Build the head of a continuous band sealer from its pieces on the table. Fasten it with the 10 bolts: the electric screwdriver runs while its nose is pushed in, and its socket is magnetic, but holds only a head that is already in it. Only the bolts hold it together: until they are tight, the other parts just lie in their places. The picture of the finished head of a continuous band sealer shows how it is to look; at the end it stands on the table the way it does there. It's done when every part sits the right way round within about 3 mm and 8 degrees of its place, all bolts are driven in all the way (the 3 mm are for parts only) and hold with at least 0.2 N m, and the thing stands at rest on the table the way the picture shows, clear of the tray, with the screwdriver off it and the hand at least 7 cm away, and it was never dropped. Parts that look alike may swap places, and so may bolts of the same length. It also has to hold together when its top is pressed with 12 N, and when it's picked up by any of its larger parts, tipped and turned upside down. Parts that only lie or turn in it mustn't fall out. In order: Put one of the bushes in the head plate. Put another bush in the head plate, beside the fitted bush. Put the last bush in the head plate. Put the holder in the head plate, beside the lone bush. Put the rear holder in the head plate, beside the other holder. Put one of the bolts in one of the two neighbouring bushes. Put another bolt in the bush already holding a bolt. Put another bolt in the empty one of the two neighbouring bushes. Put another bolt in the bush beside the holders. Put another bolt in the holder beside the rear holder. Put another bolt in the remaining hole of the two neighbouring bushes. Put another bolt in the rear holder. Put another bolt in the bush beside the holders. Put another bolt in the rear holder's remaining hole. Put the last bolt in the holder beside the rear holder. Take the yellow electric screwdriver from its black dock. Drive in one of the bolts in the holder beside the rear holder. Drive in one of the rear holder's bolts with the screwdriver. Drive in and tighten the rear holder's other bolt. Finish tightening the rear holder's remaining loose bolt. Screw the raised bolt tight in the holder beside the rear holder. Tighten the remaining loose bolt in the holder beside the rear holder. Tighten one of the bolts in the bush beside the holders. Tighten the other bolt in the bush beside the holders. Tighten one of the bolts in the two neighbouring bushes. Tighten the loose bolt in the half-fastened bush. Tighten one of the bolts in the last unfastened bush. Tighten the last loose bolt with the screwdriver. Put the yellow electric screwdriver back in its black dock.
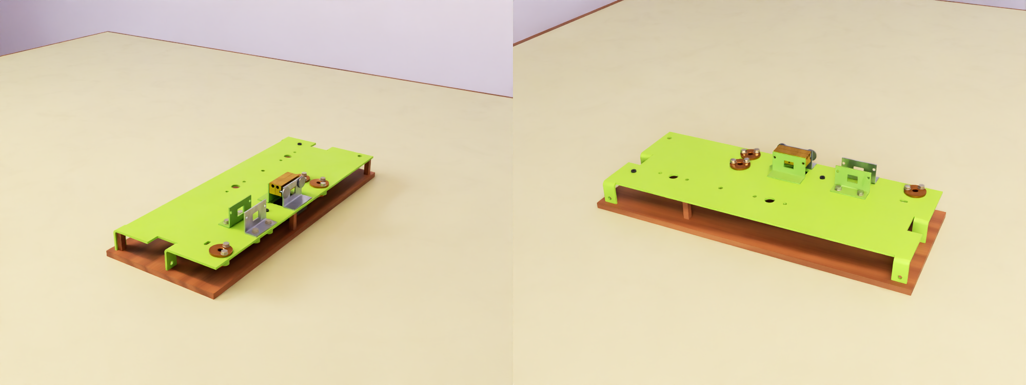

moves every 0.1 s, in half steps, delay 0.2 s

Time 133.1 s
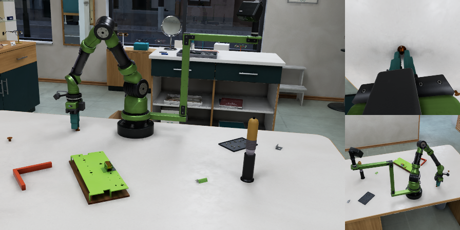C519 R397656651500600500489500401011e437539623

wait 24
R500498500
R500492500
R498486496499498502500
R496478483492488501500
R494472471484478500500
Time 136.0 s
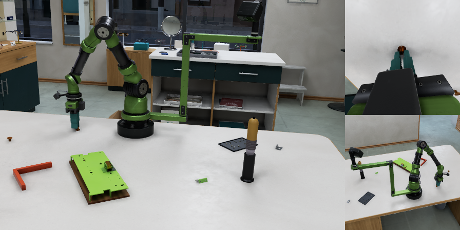C519 R397656651500600500489500401010e438539623

R488476455476466503500
R487482441469456505500
R485488434467452508500
R484490433465450510500
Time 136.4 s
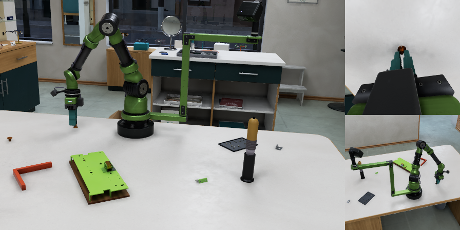C519 R395651645500599489505489401010e441535628

R484492433464452514500
R482494435463454518500
R484496433463454521500
R484496433463454524500
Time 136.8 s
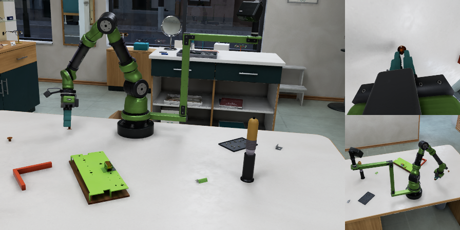C519 R392648633501595468537469412010e438535634

R484496433464456527500e463520494
R484496433464460530500e460526482
R484498433464462532500e459532478
R485500434463464534500e456536478
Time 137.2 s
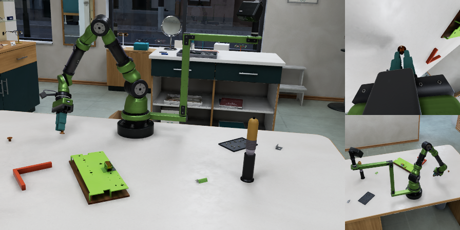C519 R388647616502581441572458445010e430538635

R484502433463466537500e456540475
R485504432463468540500e457544473
R487506433465470541500e457548473
R487508439465474541500e458552472
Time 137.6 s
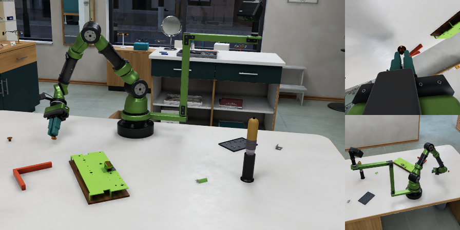C519 R385647602503563422592468477010e421546630

R488512450470482535500
R492516464478488526500e469542484
R496516480487494515500
R499518492e489524482
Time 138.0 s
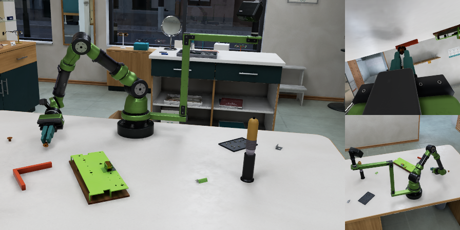C519 R382649588504542409600493501010e412556625

R498514499
R500510500502500501500
R500506503
R502506504
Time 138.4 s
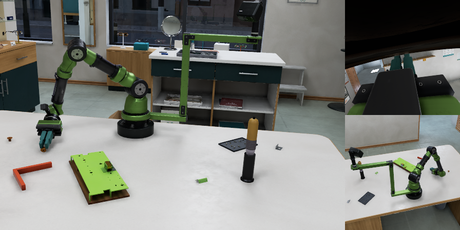C519 R381653586504537407600500504010e409562622

R502506504503500500500
R502506504
R500506503503498500500
R500506503
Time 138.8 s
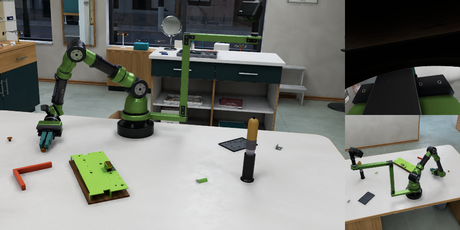C519 R381654587503538408600500504010e409562622

R500506503503500500500
R500506503
R500506503503500500500
R500506503
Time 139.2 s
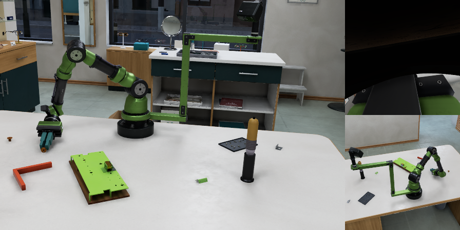C519 R381655587504539408600500504010e409563622

hold
hold
hold
hold
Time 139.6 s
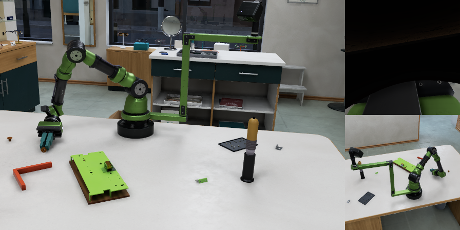C519 R381655588504540408600500504010e408563621

hold
hold
hold
R502504501503500500521
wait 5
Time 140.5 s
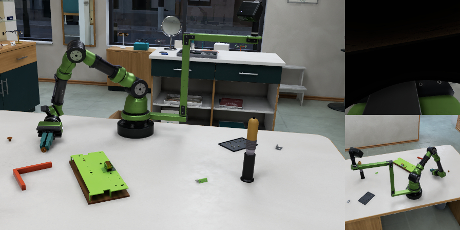C519 R381655588504540408600500504010e408563621

hold
R499494502
R500482500
R501476498
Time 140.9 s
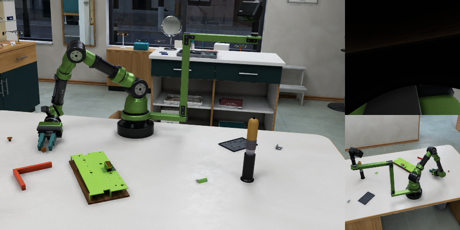C519 R381656588504541409600500504031e409563621

R500474500
R500480500
hold
hold
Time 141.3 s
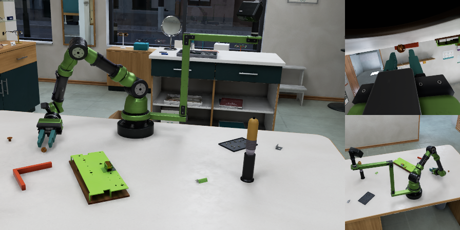C519 R381651588504541409600500504031e411559622

hold
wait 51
R500496500
R498488499
R498482499503498505500
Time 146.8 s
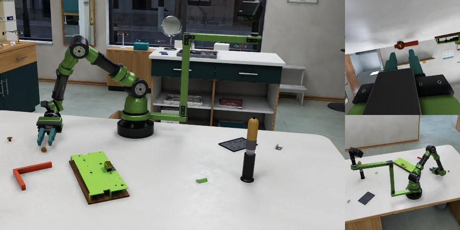C519 R381650588504541409600500504031e412559622

R500480500511492515500
R500484500520486525512
R500490500528478538500
R500496500533472544500
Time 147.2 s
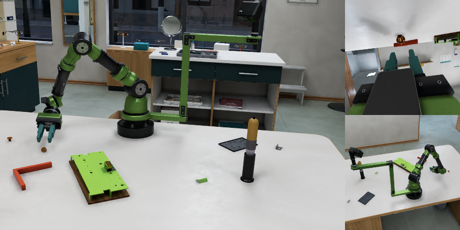C519 R381647588504546411599507508031e415555622

R500500500536470544500
R500502500536466541500
R500500500535464538500
R500500500537462537500
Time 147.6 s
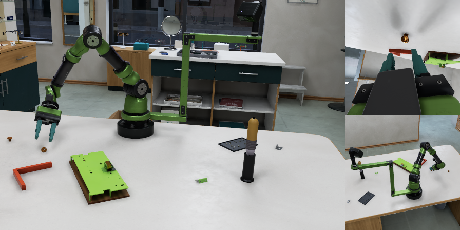C519 R381646588503568426589532533043e426547618

R500500500537458534500
R500500500536456531500e541494477
R500500500537454527500
R500500500539454523500
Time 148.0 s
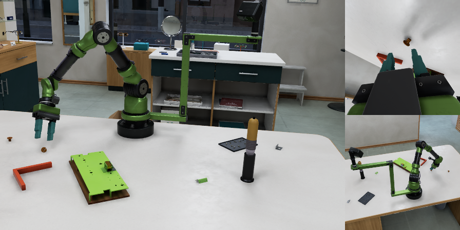C519 R381646588502584445567540563043e436543615

R500500500538452520500
R500500500537450516500
R500500500536450513500
R500500500538450511500
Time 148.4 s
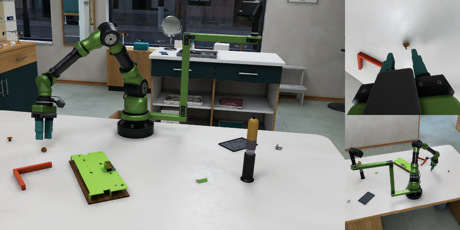C519 R381646588500597474528525593043e443544610

R501502498537448506500
R500502500538448501500
R500500500539448497500
R500500500539448494500
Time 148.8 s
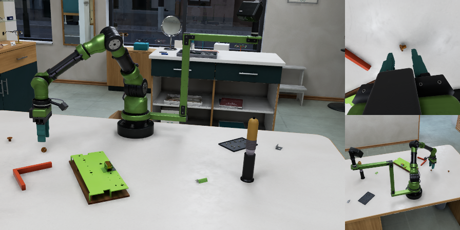C519 R381646588498600502489498599043e447547603

R500502500539450491500
R500502500539450489500
R500500500538452483500e497542466
R500500500538454480500
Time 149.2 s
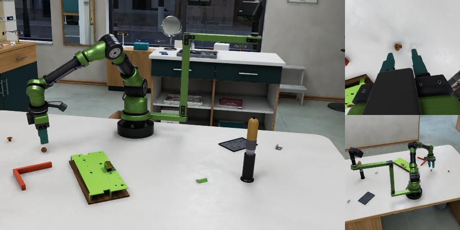C519 R381646588497595530452472583043e447554596

R500500500541454477500
R500500500541456474500
R500500500539460470500
R500500500539462467500
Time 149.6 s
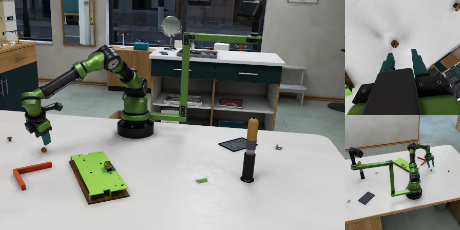C519 R381646588496585553426462555043e446563589

R500500500540464466500
R500502500540466463500
R500502500540468460500
R502504501535474462500
